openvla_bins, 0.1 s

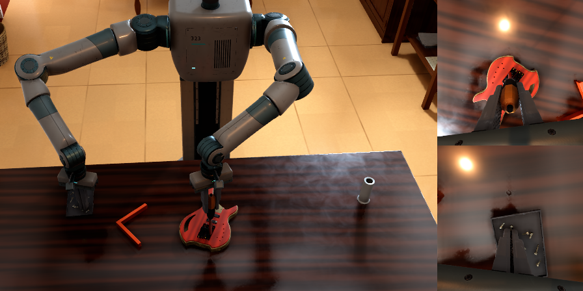R -498 221 1972, -2 72 69, -98 -14 11, 2. L -26 203 1768, -2 72 69, -91 27 -32, 27. Base. Camera 1547, 3 -72 -69

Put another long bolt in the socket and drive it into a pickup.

128 128 128 128 128 128 0 128 127 128 128 128 128 0 128 128 128
